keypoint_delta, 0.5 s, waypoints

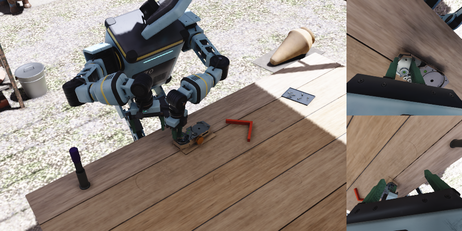R -183 1021 1223, 0 100 0, -100 0 -8, 104. L -82 1223 1412, -6 100 5, 56 0 83, 31. Base. Camera 1288, -5 62 78, 100 8 0

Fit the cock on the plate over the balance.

R500500500 L500503500497499492507499509
